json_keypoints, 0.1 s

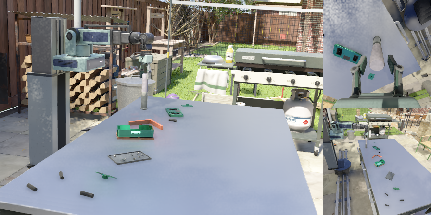R 563 -194 202, 0 0 -100, -79 61 0, 56. Base. Camera 1152 -2443 555, -20 95 -23, 97 22 5
{"arm": {"points": [562.5, -194.6, 322.3, 592.8, -217.2, 202.3, 533.0, -170.9, 202.3]}, "base": [0.0, 0.0, 0.000]}

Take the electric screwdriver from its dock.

{"arm": {"points": [562.3, -194.5, 320.8, 592.6, -217.2, 200.8, 532.9, -170.9, 200.7]}}
